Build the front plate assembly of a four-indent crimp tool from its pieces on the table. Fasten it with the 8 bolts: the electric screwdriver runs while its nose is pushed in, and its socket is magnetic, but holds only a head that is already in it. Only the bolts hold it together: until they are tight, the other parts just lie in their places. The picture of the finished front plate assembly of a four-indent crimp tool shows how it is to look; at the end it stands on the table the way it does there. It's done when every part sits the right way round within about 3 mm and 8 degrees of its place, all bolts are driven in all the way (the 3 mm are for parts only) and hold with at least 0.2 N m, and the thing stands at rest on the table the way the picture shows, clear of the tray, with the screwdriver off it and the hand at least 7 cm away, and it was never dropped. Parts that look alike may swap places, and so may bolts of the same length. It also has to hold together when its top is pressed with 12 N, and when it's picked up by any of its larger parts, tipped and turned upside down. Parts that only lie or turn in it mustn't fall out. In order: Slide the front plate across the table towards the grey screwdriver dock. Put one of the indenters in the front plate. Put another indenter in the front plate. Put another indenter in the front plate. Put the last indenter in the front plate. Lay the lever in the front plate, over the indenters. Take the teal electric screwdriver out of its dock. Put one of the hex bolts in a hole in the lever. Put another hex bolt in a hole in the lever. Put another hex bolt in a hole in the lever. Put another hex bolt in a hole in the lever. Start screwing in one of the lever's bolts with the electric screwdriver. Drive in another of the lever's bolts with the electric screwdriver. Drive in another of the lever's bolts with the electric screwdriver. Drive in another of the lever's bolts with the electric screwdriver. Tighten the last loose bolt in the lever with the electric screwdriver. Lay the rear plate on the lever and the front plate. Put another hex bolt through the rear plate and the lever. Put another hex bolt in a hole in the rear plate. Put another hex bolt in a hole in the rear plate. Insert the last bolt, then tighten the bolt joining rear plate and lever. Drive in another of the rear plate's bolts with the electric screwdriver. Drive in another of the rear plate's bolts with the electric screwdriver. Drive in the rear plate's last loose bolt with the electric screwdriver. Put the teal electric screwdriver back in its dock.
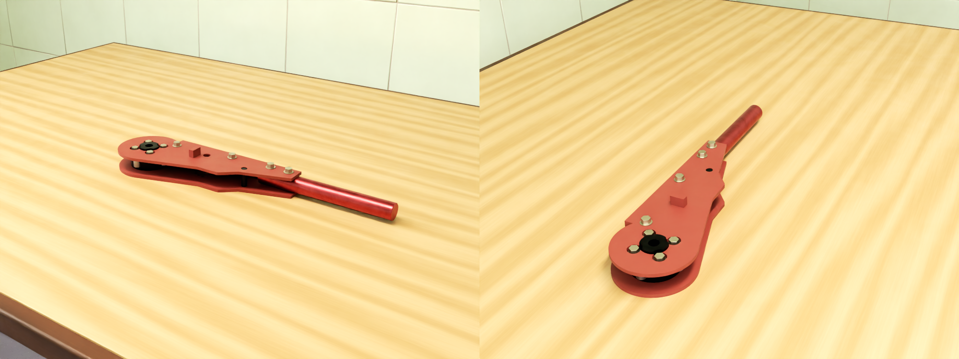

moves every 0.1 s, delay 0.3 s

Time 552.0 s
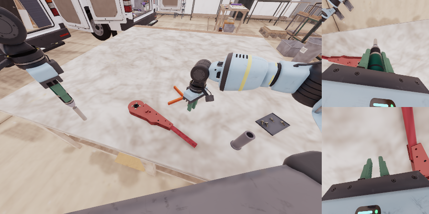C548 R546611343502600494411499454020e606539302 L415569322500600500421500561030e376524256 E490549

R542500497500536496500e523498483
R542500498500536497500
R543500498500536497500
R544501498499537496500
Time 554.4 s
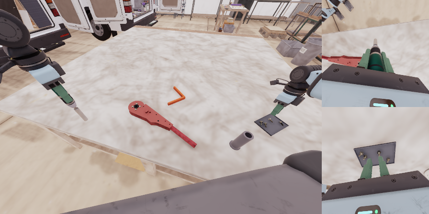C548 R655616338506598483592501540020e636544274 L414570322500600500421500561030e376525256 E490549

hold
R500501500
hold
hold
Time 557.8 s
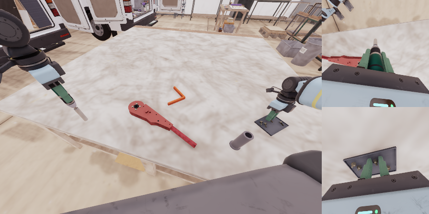C548 R656627338507598483593500538020e634548277 L414570322500600500421500561030e376525256 E490549

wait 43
R500498500
R500489500
R499479500
R493468501500499501500
R484464502499497503500
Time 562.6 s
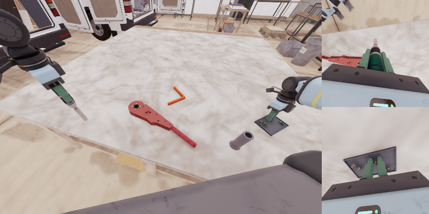C548 R656627338507598483593500538014e634548277 L414570322500600500421500561030e376525256 E490549

R470475502499494507500
R457490503499491511500
R452498504499490512500e498497504
R450500504499490512500
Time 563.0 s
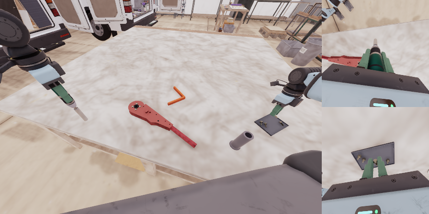C548 R651613339505598483591503541014e636544274 L414570322500600500421500561030e376525256 E490549

R449499505500490512500
R448498506500490512500
R449499506501491512500
R450500505501491512500
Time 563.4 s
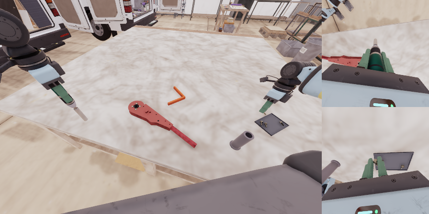C548 R633612340492598482584516552014e636543275 L414570322500600500421500561030e376525256 E490549

R449500505502491513500
R449500506502491513500e491501511
R450499506503491512500
R450498506503491512500
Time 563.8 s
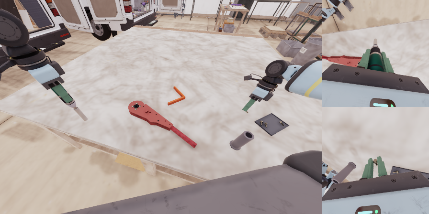C548 R611611343478596481571529564014e633544278 L414570322500600500421500561030e376525256 E490549

R451498505503491512500
R450498506504491512500
R450499505505491512500e488504513
R450499505505492512500
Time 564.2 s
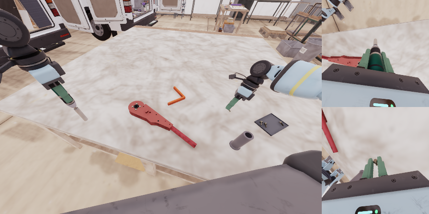C548 R589611345464591480556538574014e629546283 L414570322500600500421500561030e376525256 E490549

R450498505505492512500
R450499504505492512500
R450499504506493512500
R449499504506493512500
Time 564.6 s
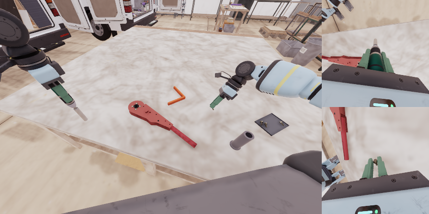C548 R568610348451585480538541583014e624547289 L414570322500600500421500561030e376525256 E490549

R450498504507493512500e481509513
R450497504507493512500
R450498505507494512500
R450500505507494512500
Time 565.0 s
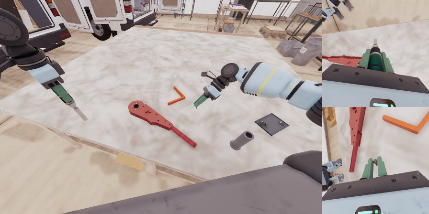C548 R545610349439577480521539590014e616552295 L414570322500600500421500561030e376524256 E490549

R451499506508494512500
R451497506508494512500e473512511
R451497506508495512500
R452497506509495511500
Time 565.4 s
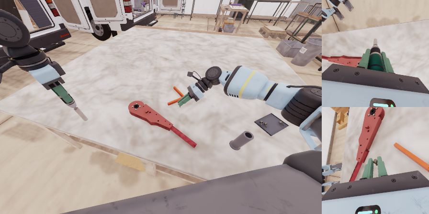C548 R524609352428567481505532595014e607558300 L414570322500600500421500561030e376525256 E490549

R451498506509496512500
R451498506509496512500
R451498505509496511500e463512505
R454498505509497510500
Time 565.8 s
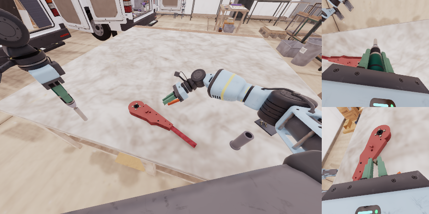C548 R502608354419556482492520598014e594564305 L414570322500600500421500561030e376525256 E490549

R464504504507498508500
R476511502505499506500
R488514502
R496515501501500501500
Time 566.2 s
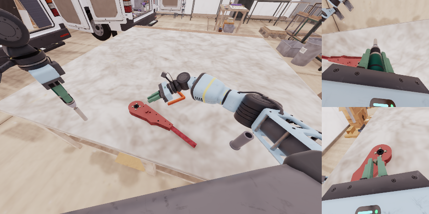C548 R479608357411543484483503599014e574571307 L414570322500600500421500561030e376525256 E490549

R500509500
hold
hold
hold
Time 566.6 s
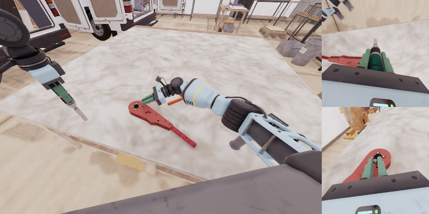C548 R475613358410540485483499598014e569575306 L414570322500600500421500561030e376525256 E490549

hold
R500500500
hold
hold
R500500500
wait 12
R500502499
R501503499
R501504499
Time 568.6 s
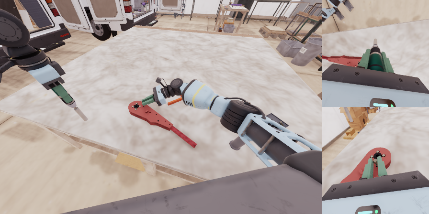C548 R475614358410540485483499598014e569575306 L414570322500600500421500561030e376525256 E490549

R501503499
R500503499
hold
R499502500
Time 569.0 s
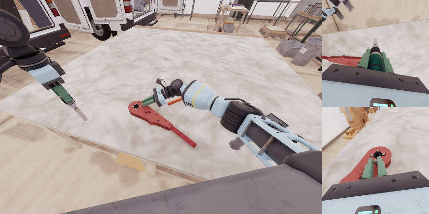C548 R475615357410540485483499598014e569576305 L414570322500600500421500561030e376525256 E490549

R499502500
R500504500
R500503500
R500503500
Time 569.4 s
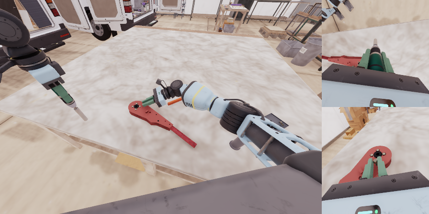C548 R475616357410540485483499598014e569576305 L414570322500600500421500561030e376525256 E490549

R501503500
R501504500
R500504500
hold
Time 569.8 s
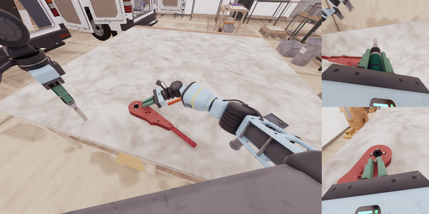C548 R475617357410540485483499598014e568577305 L414570322500600500421500561030e376525256 E490549

hold
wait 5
R500500500500500500514
R500500500500500500506
hold
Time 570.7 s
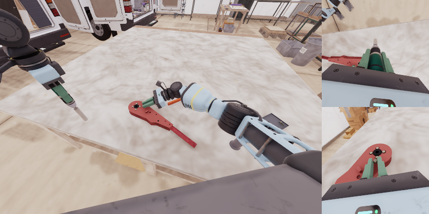C548 R475619357410540485483499598014e568577305 L414570322500600500421500561030e376525256 E490549

hold
hold
hold
hold
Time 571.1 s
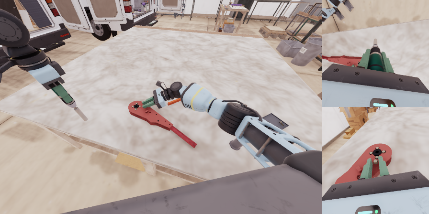C548 R475619357410540485483499598020e568577305 L414570322500600500421500561030e376525256 E490549

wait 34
R502498500
R507492501
R510485501497501497500
R508481500491504490500
R512481499487506485500e515469510
R525485496486506484500
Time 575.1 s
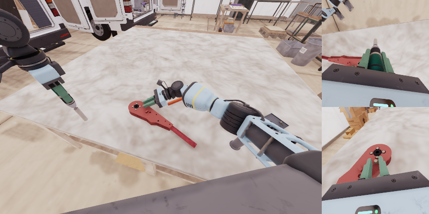C548 R477616358410540485483499599020e569577305 L414570322500600500421500561030e376525256 E490549

R539491494487506486500
R548497493490506488500
R551498494492505490500e539483495
R552500495492505490500
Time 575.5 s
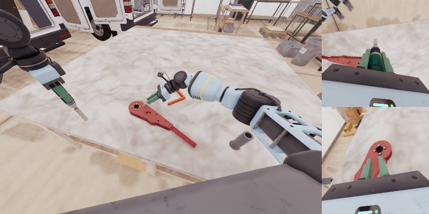C548 R485610357418555483493520598020e577567308 L414571323500600500421500561030e376525256 E490549

R551501495492505490500
R551501493492505490500
R550501492493505490500
R550501492493506490500e528486488
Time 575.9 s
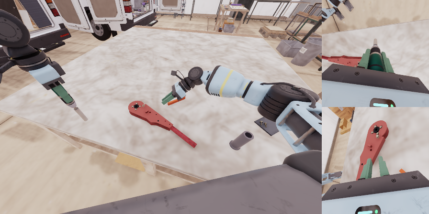C548 R507609354426565482506533594020e594559306 L414570322500600500421500561030e376525256 E490549

R550502493493506490500
R551503493494506490500
R551504494494507490500
R551503494494507490500e521489486
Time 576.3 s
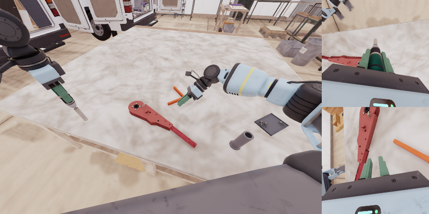C548 R531609350436574481521541589020e610553299 L414570322500600500421500561030e376525256 E490549

R550502494494507490500
R550501494495507490500
R551502493495507489500
R552502492495508489500
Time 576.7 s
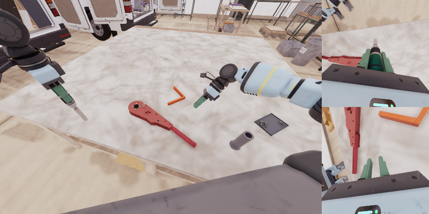C548 R551611348444581480535544583020e617549294 L414570322500600500421500561030e376525256 E490549

R552501493495508490500
R551500493496508490500e514492485
R550500493496508490500
R550500493497508490500
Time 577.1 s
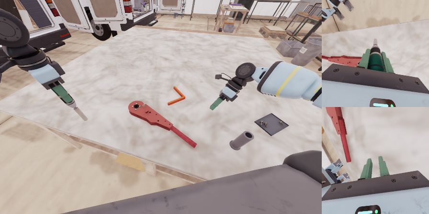C548 R573611345455587480551543574020e626547287 L414570322500600500421500561030e376525256 E490549

R551501493497508489500
R552501493497508489500
R553501493497509490500
R552501494498509490500
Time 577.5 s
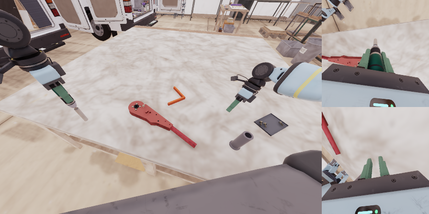C548 R595612342465592480566539565020e631545281 L414571323500600500421500561030e376525256 E490549

R550501494498509490500e506495492
R551502494498509489500
R551501494499509489500
R551500494499509490500
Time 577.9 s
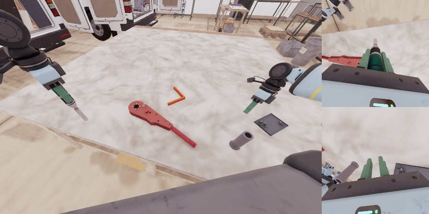C548 R617612339477595481579530554020e635544275 L414571323500600500421500561030e376525256 E490549

R552500494499509490500
R552500494500509490500
R551500493500509490500
R551500493500509490500
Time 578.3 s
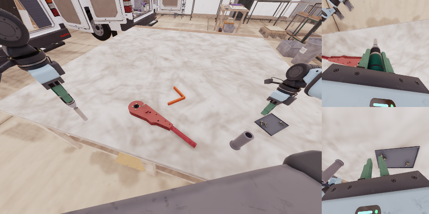C548 R640612336489597481589518542020e637543272 L414570322500600500421500561030e376525256 E490549

R545503495501508490500
R531513497501505493500e496502506
R517520498501503496500
R507521499
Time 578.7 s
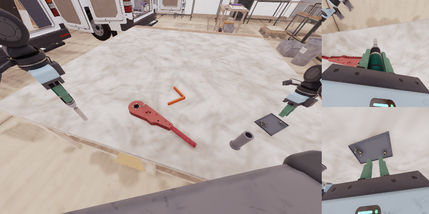C548 R664612333502598482596503527020e637544272 L414570322500600500421500561030e376525256 E490549

R501517499
R499509501
hold
hold
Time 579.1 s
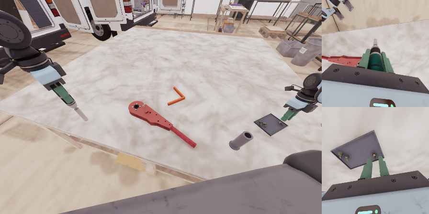C548 R669621332505598482597500525020e636546274 L414571323500600500421500561030e376525256 E490549

hold
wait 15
R500505500499499500500
R499512500
R499514500
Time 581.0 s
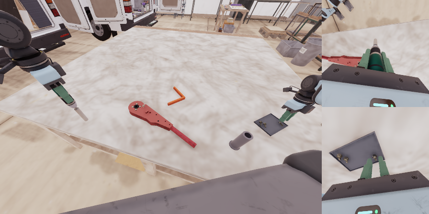C548 R668622333505598482597500525020e636547274 L414571323500600500421500561030e376525256 E490549

R500512500
R499507500
hold
hold
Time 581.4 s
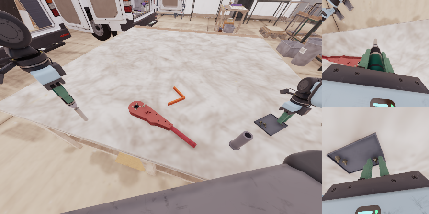C548 R668627332505598482597500526020e634550276 L414571323500600500421500561030e376525256 E490549

R501500500
hold
hold
hold
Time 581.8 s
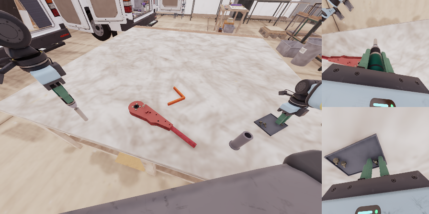C548 R668628332505598482597500526020e634550276 L414571323500600500421500561030e376525256 E490549

R500500500500500500481
hold
hold
hold
hold
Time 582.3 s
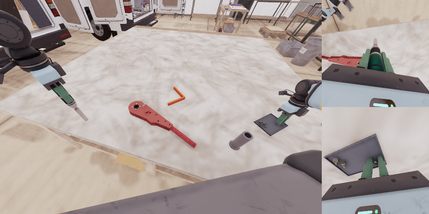C548 R668628333505598482597500526014e634550277 L414571323500600500421500561030e376525256 E490549

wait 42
R500499500
R500490500
R499479500
R494469501500499501500
R486464501500498503500
R471473502500495507500
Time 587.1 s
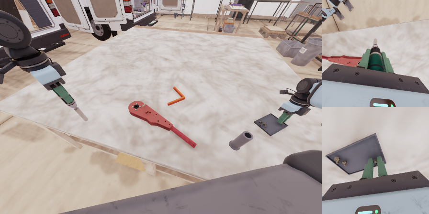C548 R668625333505598482597500526014e634549276 L414571323500600500421500561030e376525256 E490549

R457487501500491511500
R449496502501489513500
R448498501502490513500e504496494
R448499501502490513500
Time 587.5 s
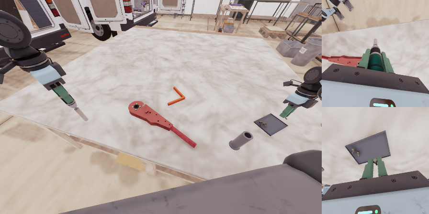C548 R659613333499598482595506531014e638544271 L414571323500600500421500561030e376525257 E490549

R446499503502490513500
R446500503503490513500
R447499503504490513500
R447499503504490513500
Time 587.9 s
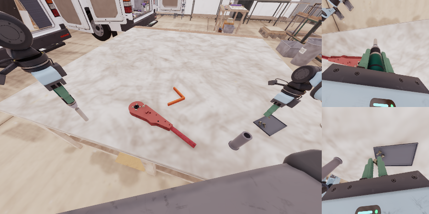C548 R636613335484597484586522546014e640544268 L414572323500600500421500561030e376525257 E490549

R448500502504491512500
R449499503505491512500e498499505
R450498503505491513500
R450498504506491513500
